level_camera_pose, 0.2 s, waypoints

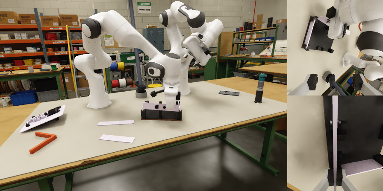R 131 317 843, -2 97 23, 17 -22 96, 3. L 274 85 985, -67 71 -22, -67 -70 -22, 60. Camera 1172, -2 29 96, 100 5 0
R533579461498597523517478596003 L569521496433571478433430478060

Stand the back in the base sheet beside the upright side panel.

R533580460500597523517478596000 L569521496433571478433429478060
